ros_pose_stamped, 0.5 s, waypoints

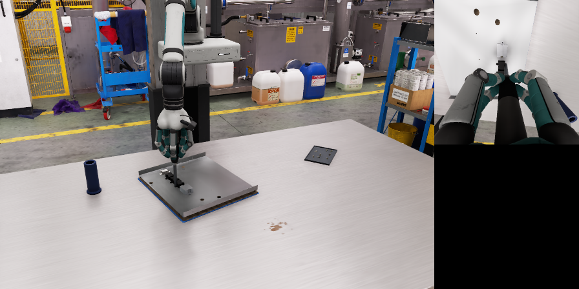R 641 -239 136, 4 -3 -100, -61 -79 0, 23, tips 0 -20 146, 20 -5 146, 11 17 146, -11 16 145, -18 -5 146. Base. Camera 1704 -528 650, -85 35 -40, 38 93 0
pose: {position: {x: 0.6405, y: -0.2386, z: 0.1364}, orientation: {x: 0.946, y: -0.322, z: 0.023, w: 0.010}}
gripper: {position: 0.0230}
thumb: {thumb_x: 0.0000, thumb_y: -0.0196, thumb_z: 0.1459}
index: {index_x: 0.0202, index_y: -0.0046, index_z: 0.1462}
middle: {middle_x: 0.0108, middle_y: 0.0167, middle_z: 0.1461}
ring: {ring_x: -0.0110, ring_y: 0.0155, ring_z: 0.1454}
little: {little_x: -0.0177, little_y: -0.0051, little_z: 0.1457}
base: {forward: 0.0000, left: 0.0000, turn_left: 0.000}

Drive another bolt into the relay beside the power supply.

pose: {position: {x: 0.6370, y: -0.2371, z: 0.1212}, orientation: {x: 0.946, y: -0.323, z: 0.019, w: 0.013}}
gripper: {position: 0.0075}
thumb: {thumb_x: 0.0000, thumb_y: -0.0086, thumb_z: 0.1409}
index: {index_x: 0.0037, index_y: -0.0011, index_z: 0.1372}
middle: {middle_x: 0.0028, middle_y: 0.0037, middle_z: 0.1380}
ring: {ring_x: -0.0030, ring_y: 0.0036, ring_z: 0.1385}
little: {little_x: -0.0038, little_y: -0.0012, little_z: 0.1376}
base: {forward: -0.0001, left: -0.0001, turn_left: 0.000}
